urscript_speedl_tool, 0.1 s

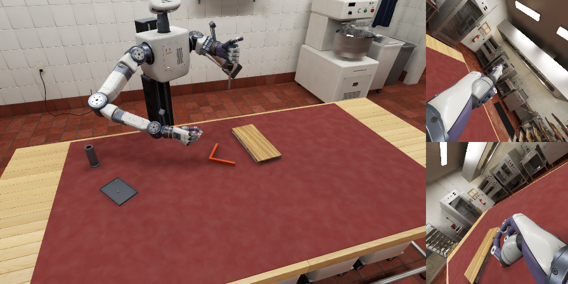R -58 695 1035, 87 12 47, 48 -3 -88, 0, tips 18 40 106, 19 52 107, 7 45 63, -10 43 56, -22 42 51. L 71 343 1090, -9 -3 -100, -100 4 9, 0, tips 66 -95 79, 22 -45 77, 5 -42 76, -11 -40 76, -29 -46 77. Base. Camera 833, 0 59 81, 100 0 0

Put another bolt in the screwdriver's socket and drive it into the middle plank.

speedl(in_tool([0.042, -0.014, 0.117, 0.48, 0.34, -0.01]), a=5) # right
rq_move(254) # right
set_thumb([0.000, 0.000, 0.000]) # right
set_index([0.000, 0.000, 0.000]) # right
set_middle([0.000, 0.000, 0.000]) # right
set_ring([0.000, 0.000, 0.000]) # right
set_little([0.000, 0.000, 0.000]) # right
speedl(in_tool([0.000, 0.000, 0.000, 0.00, 0.00, 0.00]), a=5) # left
rq_move(255) # left
set_thumb([0.000, 0.000, 0.000]) # left
set_index([0.000, 0.000, 0.000]) # left
set_middle([0.000, 0.000, 0.000]) # left
set_ring([0.000, 0.000, 0.000]) # left
set_little([0.000, 0.000, 0.000]) # left
set_base([0.000, 0.000, 0.00])
